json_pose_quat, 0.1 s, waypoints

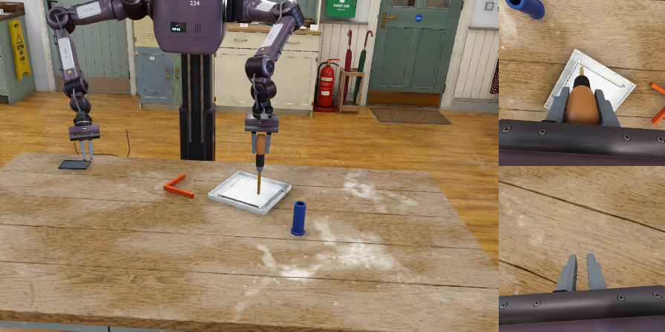R 427 -342 105, 52 24 -82, 43 -90 0, 14. L 570 326 236, 0 0 -100, 0 -100 0, 35. Base. Camera 2054 354 862, -91 -4 -42, -6 100 4
{"right": {"position": [0.427, -0.342, 0.105], "rotation": [0.064, -0.931, -0.211, -0.291], "gripper": 0.014}, "left": {"position": [0.570, 0.326, 0.236], "rotation": [0.000, -1.000, -0.002, 0.001], "gripper": 0.035}, "base": [0.000, 0.000, 0.000]}

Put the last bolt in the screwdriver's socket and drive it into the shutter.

{"right": {"position": [0.428, -0.343, 0.106], "rotation": [0.064, -0.930, -0.211, -0.293]}, "left": {"position": [0.573, 0.334, 0.217], "rotation": [-0.002, -1.000, -0.002, 0.000], "gripper": 0.025}}
